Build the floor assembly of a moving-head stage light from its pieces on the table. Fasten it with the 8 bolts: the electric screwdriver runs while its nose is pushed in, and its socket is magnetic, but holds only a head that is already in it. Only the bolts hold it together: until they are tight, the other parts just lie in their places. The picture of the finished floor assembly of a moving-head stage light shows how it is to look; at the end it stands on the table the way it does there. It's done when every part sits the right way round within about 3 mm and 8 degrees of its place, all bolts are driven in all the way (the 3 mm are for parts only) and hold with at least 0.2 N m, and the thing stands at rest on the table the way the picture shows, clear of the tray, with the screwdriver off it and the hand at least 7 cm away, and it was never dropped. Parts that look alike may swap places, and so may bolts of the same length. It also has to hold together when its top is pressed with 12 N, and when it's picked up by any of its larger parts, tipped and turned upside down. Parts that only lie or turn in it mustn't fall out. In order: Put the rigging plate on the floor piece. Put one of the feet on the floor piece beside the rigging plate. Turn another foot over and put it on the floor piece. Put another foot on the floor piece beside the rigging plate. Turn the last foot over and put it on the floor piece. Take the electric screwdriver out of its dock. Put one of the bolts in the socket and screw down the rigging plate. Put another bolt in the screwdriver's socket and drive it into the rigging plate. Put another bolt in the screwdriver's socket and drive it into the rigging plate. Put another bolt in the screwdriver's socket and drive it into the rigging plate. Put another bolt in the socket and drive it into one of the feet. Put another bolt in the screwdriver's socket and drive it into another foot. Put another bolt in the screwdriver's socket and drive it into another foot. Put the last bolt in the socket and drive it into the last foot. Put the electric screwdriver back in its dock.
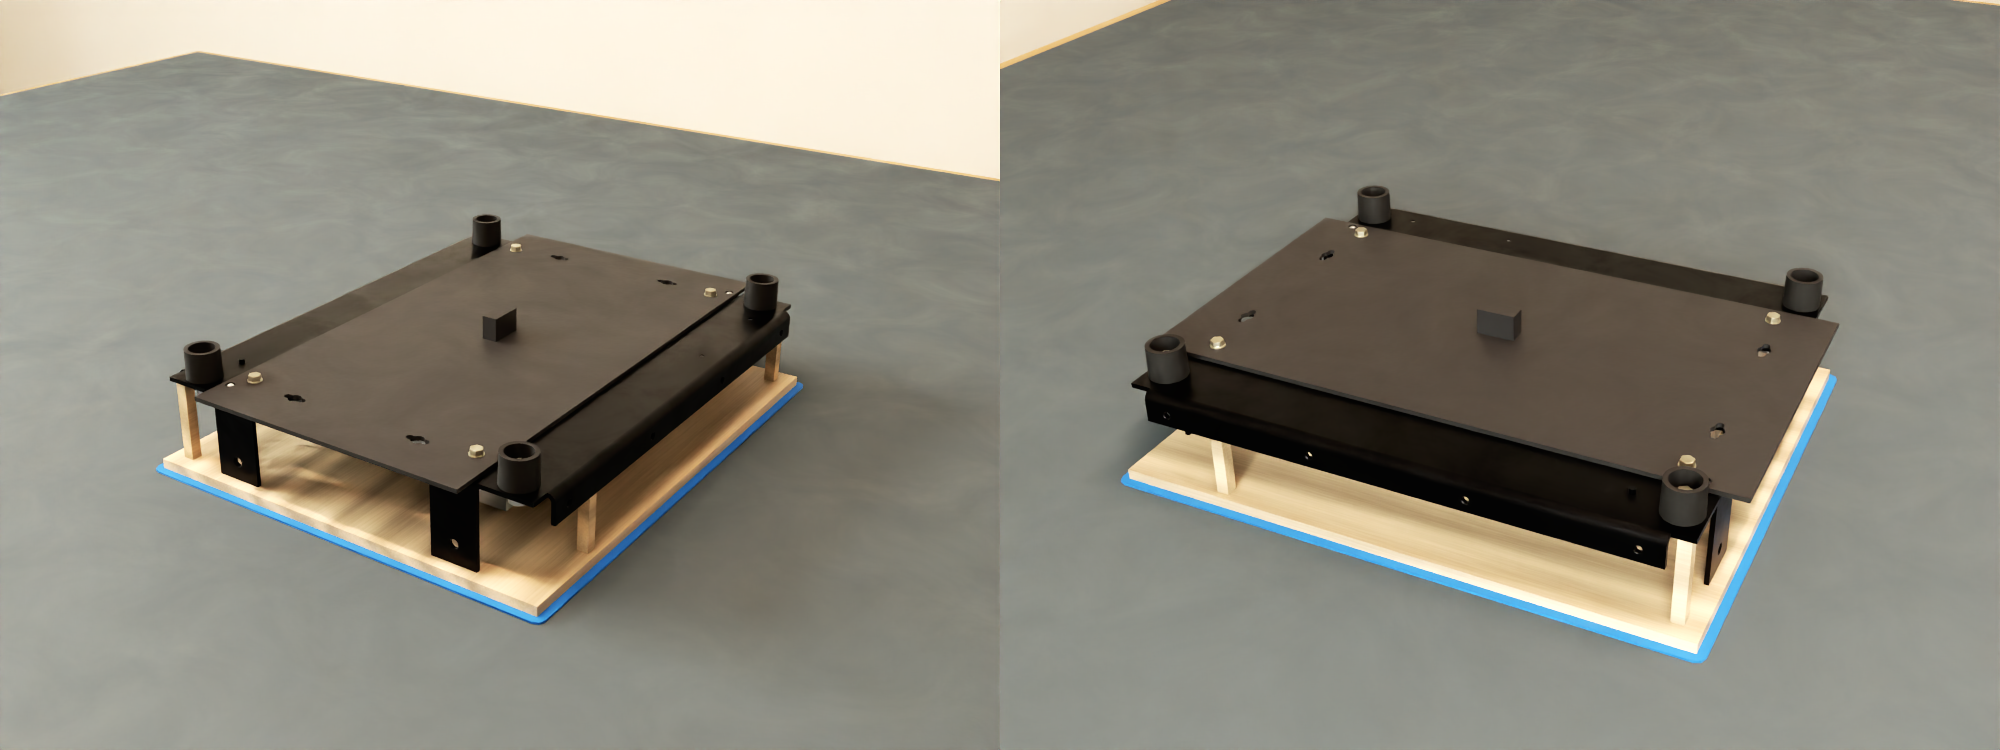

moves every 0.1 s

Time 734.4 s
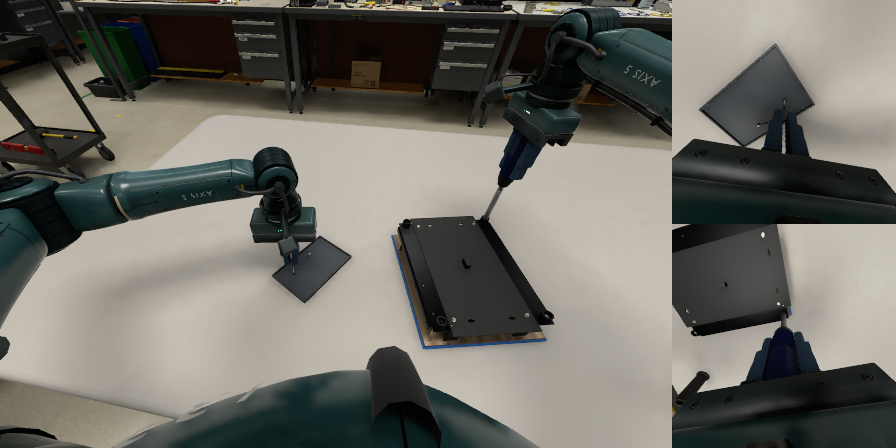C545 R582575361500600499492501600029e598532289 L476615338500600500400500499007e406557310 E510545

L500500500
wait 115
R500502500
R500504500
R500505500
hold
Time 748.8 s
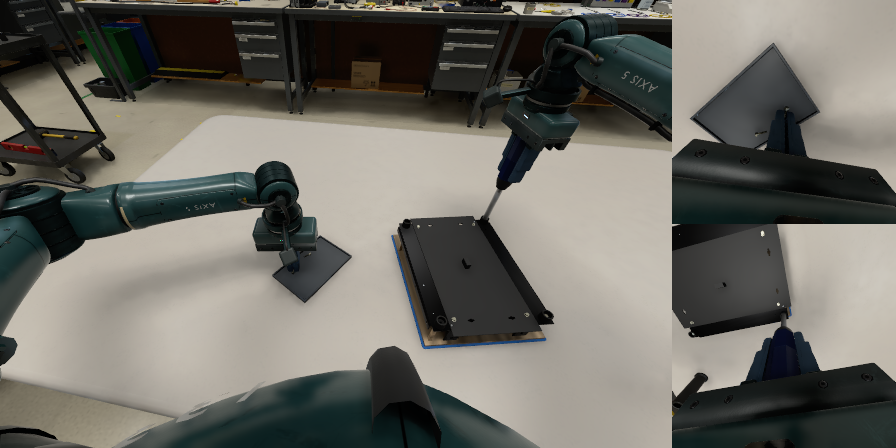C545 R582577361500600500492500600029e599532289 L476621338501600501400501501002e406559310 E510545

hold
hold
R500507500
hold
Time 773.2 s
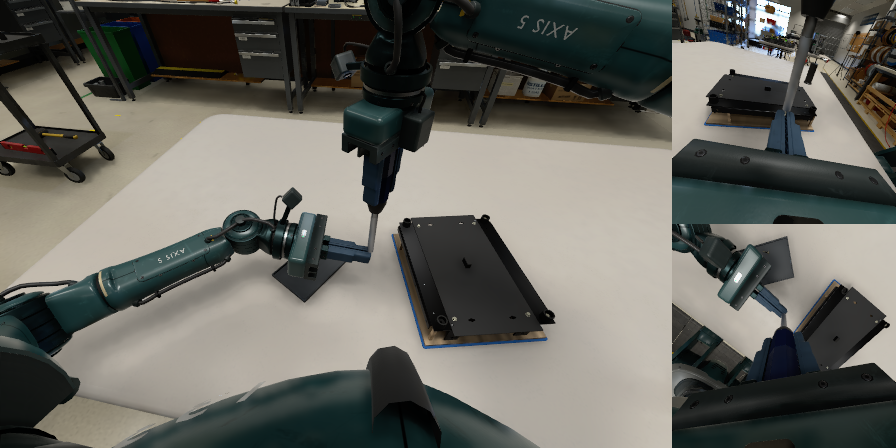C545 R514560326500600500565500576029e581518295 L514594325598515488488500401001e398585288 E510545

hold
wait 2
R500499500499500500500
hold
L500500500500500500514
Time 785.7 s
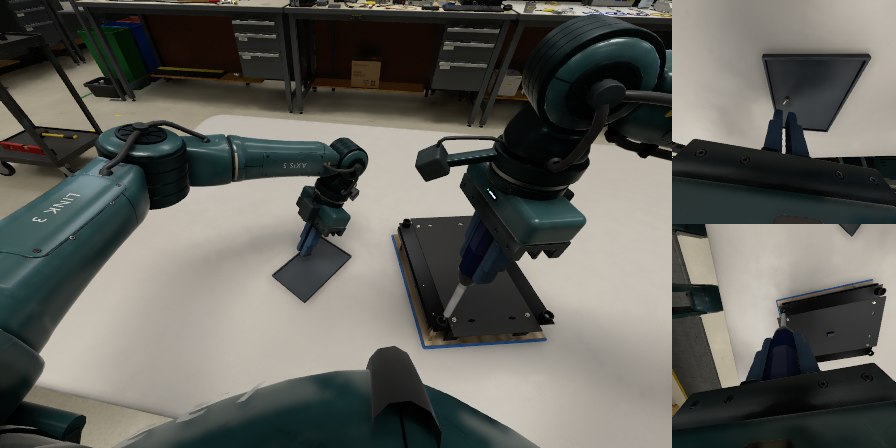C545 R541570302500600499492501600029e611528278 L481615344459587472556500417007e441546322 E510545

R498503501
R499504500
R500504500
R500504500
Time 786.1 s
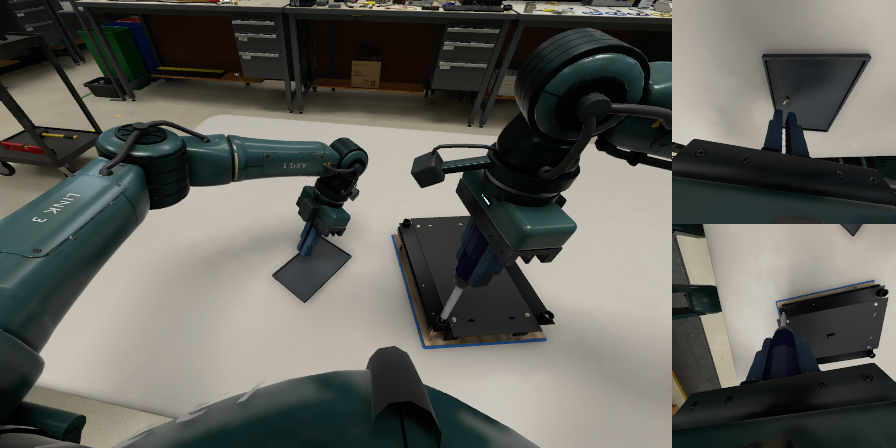C545 R541572302500600499492501600029e611529278 L481615344459587472556500417007e441546322 E510545

R500504500
R500503500
R499501500
R499500500
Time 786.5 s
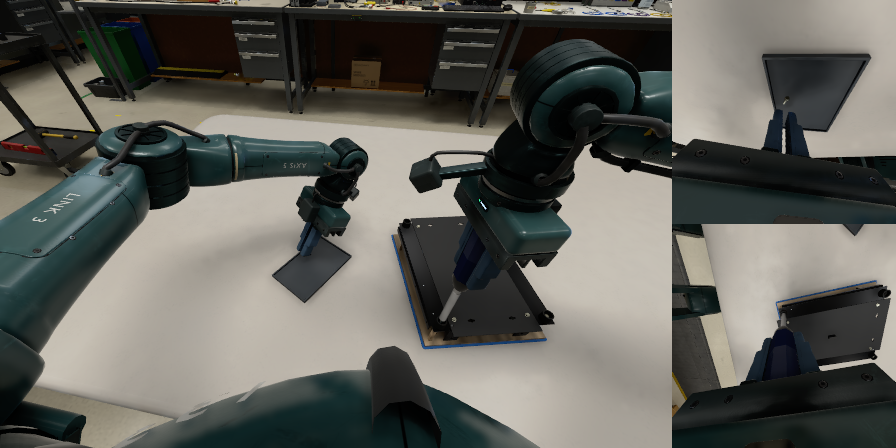C545 R541573302500600499492501600029e611530278 L481615344459587472556500417007e441546322 E510545

R500500499
hold
R501500500
hold
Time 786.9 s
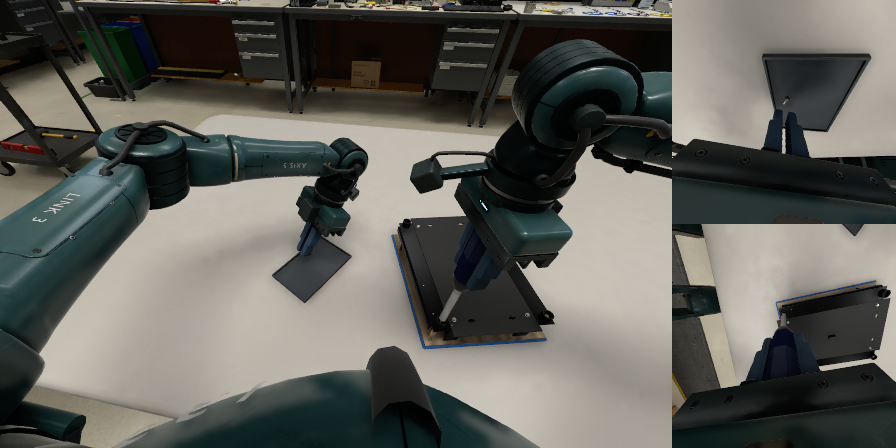C545 R541573302500600499492501600029e611530278 L481615344459587472556500417007e441546322 E510545

R500500501
R499500501
R499500500
R500500499
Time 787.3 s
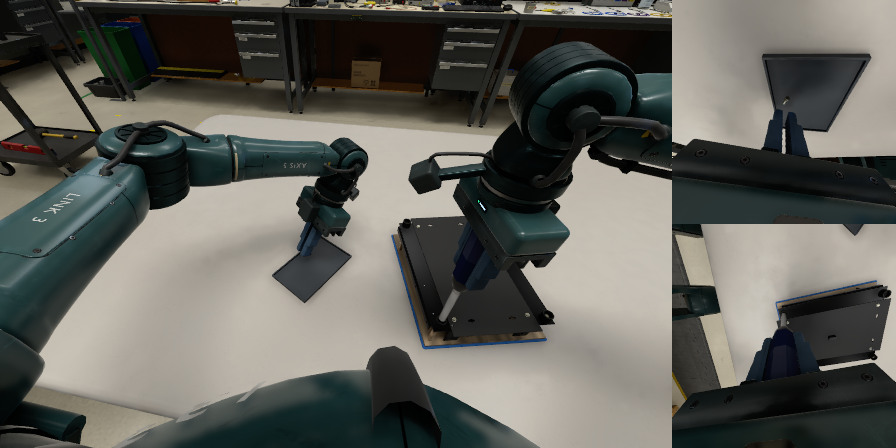C545 R540574302500600499492501600029e611531278 L481615344459587472556500417007e441546322 E510545

R501500498
R501500499
R500500500
hold
R500500500
R500500500
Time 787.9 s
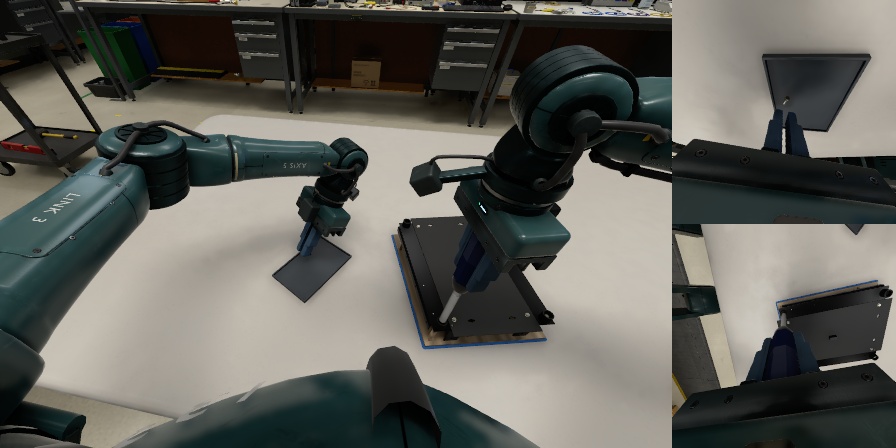C545 R541574302500600499492501600029e611531278 L481615344459587472556500417007e441546322 E510545

hold
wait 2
Re494534507
Le500499500
hold
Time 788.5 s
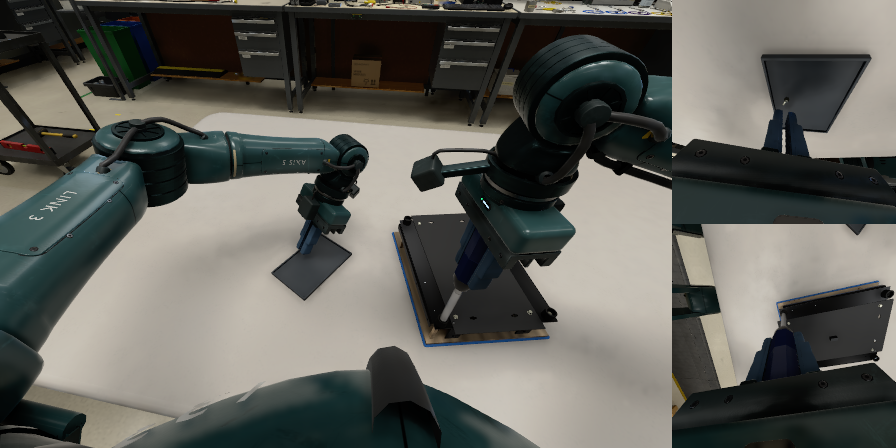C545 R542573302500600499492501600029e611538281 L481614344459587472557500418007e442545322 E510545

L500499500500500500500
hold
hold
hold
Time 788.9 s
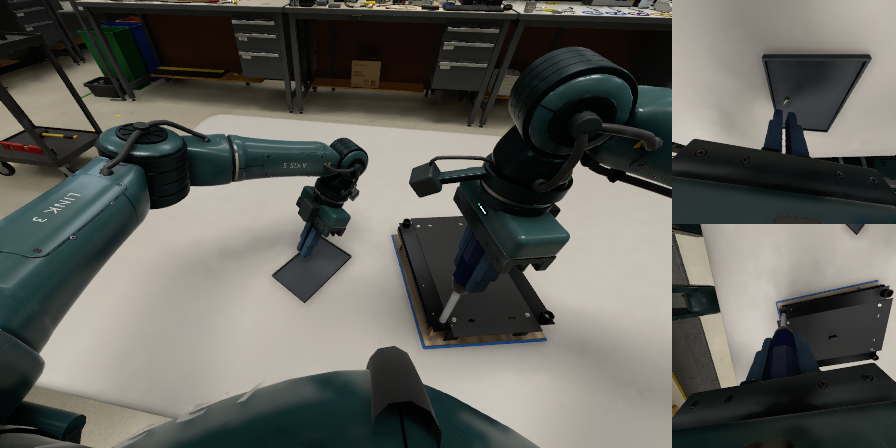C545 R541574302500600499492501600029e610538280 L481615344459587472556500417007e441546322 E510545

hold
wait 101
R500501500
R500504500
R500505500
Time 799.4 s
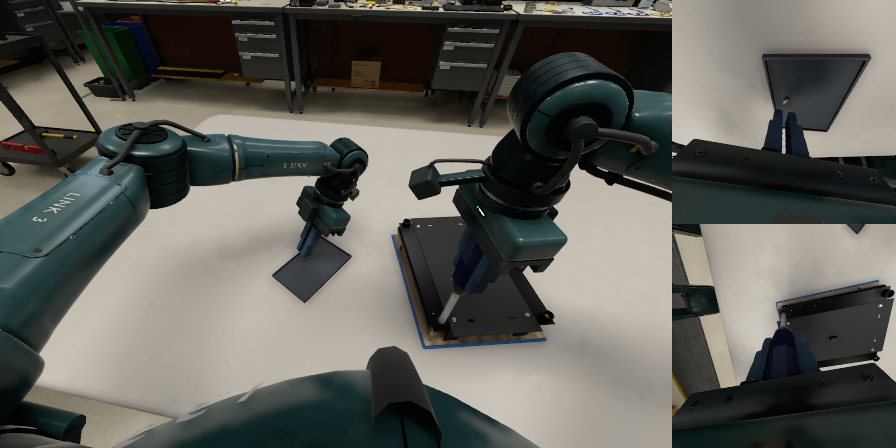C545 R541575302500600499492501600029e610539280 L481615344459587472556500417007e442546322 E510545

R500505500
hold
hold
hold
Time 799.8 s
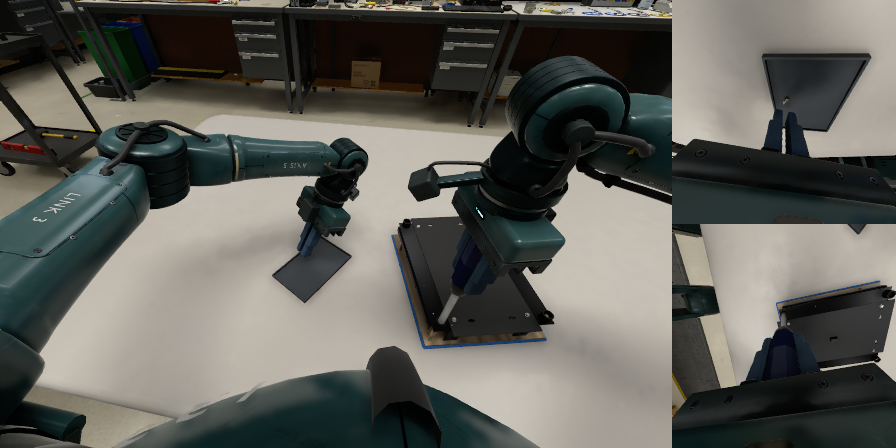C545 R541576302500600499492501600029e610539280 L481615344459587472556500417007e442546322 E510545

hold
R501503500e499509501
R501504500
hold
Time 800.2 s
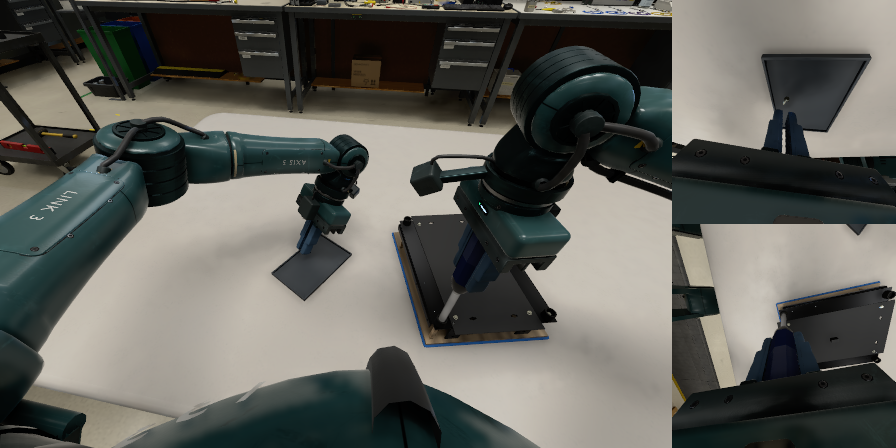C545 R541575302499600499492501600029e611540281 L481614344459587472557500418007e442546322 E510545

L499503501
R501504500 L498509501
R501505500 L499511501499501500500
L500510502
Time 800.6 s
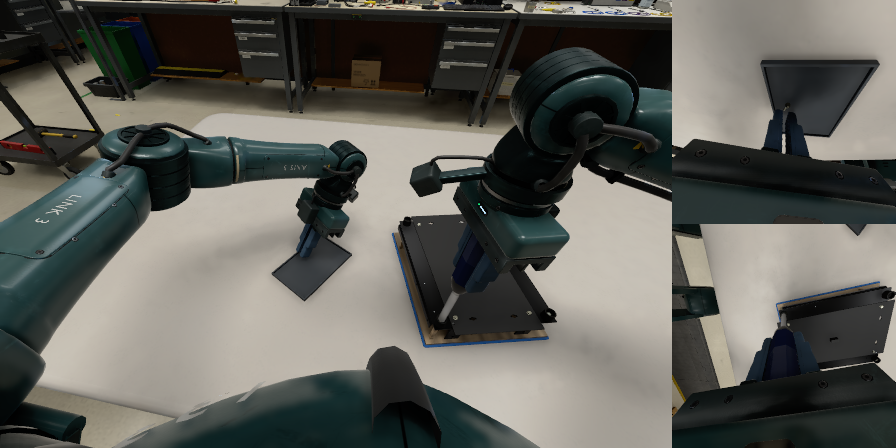C545 R541575302499600499492501600029e611541281 L481617344459587472556499417007e442548322 E510545

L500506502500500500500
hold
L500500500500500500494
hold
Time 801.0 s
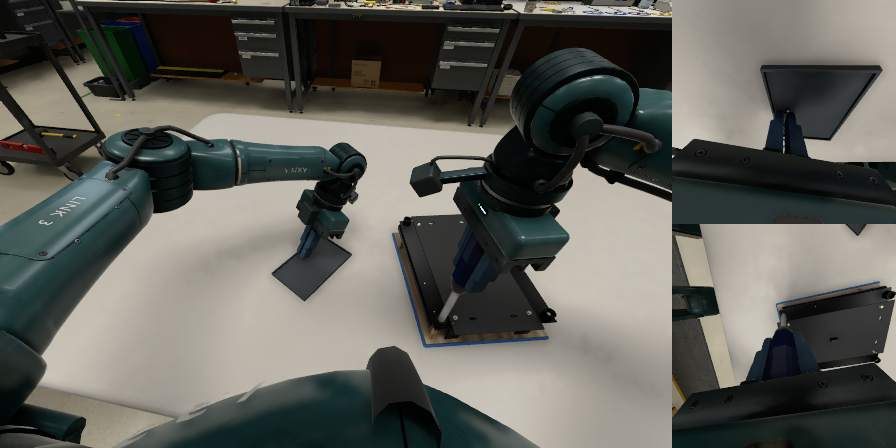C545 R541575302499600499492501600029e611541281 L481618345459587472556500417003e443548322 E510545

R501505500
hold
hold
hold
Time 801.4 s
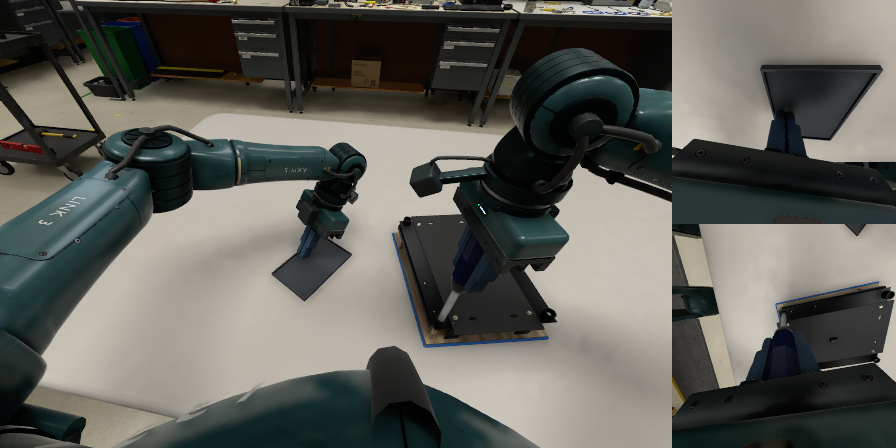C545 R541575302500600499492500600029e611541281 L481618344459587472556500417002e443548322 E510545

hold
hold
hold
hold
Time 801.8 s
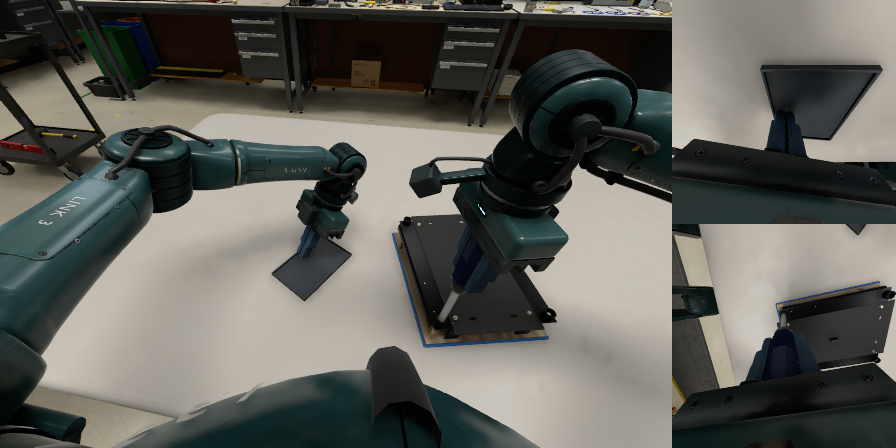C545 R541575302500600499492501600029e611541281 L481618344459587472556500417002e443548322 E510545

hold
R501505500
hold
hold
